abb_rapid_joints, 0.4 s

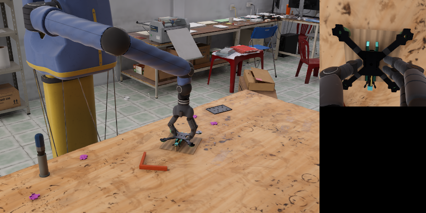R joints 87 -6 -116 84 -65 -2 152, 659 236 53, 0 -2 -100, 88 48 -1, 55, tips 0 -40 176, 15 38 178, -15 38 178. Torso joints 804. Base. Camera 1829 -928 893, -70 60 -38, 65 76 0
MoveAbsJ [87.0,-6.3,-116.5,84.2,-64.7,-1.5,152.4], vmax, fine, tool0;
g_MoveTo 55.4;
Set_thumb [0.0,-39.7,176.5];
Set_index [15.2,38.0,177.7];
Set_middle [-15.2,38.4,178.0];
Set_torso [803.9];
Set_base [0.0,0.0,0.0];

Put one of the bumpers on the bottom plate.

MoveAbsJ [87.0,-6.4,-116.4,84.0,-64.8,-1.3,152.4], vmax, fine, tool0;
g_MoveTo 61.9;
Set_thumb [0.0,-43.0,176.5];
Set_index [15.2,41.2,177.7];
Set_middle [-15.2,41.7,178.0];
Set_torso [805.3];
